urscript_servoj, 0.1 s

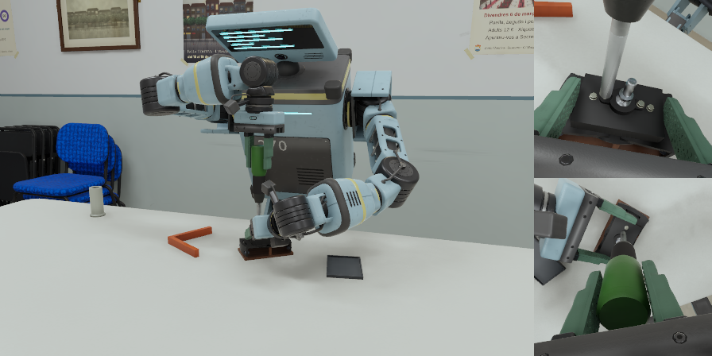R joints 126 8 -81 92 -84 100 97, 463 26 226, 1 -1 -100, -22 -97 0, 37. L joints 88 18 -66 64 119 -101 81, 455 41 52, -71 -53 -46, -59 81 0, 79. Torso joints 367. Base. Camera 1408 363 397, -93 -31 -20, -32 95 0
servoj([2.1978, 0.1432, -1.4079, 1.5982, -1.4738, 1.7479, 1.6983]) # right
rq_move(169) # right
servoj([1.5440, 0.3127, -1.1593, 1.1092, 2.0847, -1.7590, 1.4146]) # left
rq_move(71) # left
set_torso([0.367])
set_base([0.000, 0.000, 0.0000])

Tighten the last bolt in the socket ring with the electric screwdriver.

servoj([2.1888, 0.1449, -1.4111, 1.5962, -1.4738, 1.7422, 1.6934]) # right
rq_move(255) # right
servoj([1.5406, 0.3115, -1.1645, 1.1057, 2.0737, -1.7527, 1.4106]) # left
rq_move(106) # left
set_base([0.000, 0.000, 0.0001])
